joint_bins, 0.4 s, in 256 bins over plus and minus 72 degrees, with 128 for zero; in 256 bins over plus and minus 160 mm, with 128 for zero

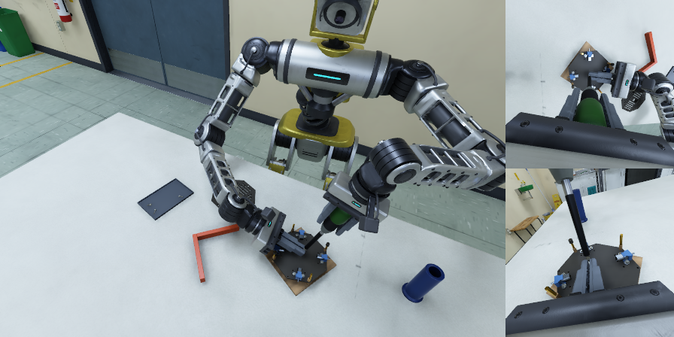R joints 37 23 -52 79 -77 50 -72, 465 46 36, 5 93 -37, 100 -5 0, 2. L joints 76 34 -67 95 -92 93 49, 468 94 178, 0 -27 -96, -17 -95 26, 36. Torso joints 360. Base. Camera 856 24 658, -70 -21 -68, -32 95 4

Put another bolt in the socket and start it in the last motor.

128 128 128 129 128 128 128 12 127 128 127 128 127 127 128 61 128 128 128 128
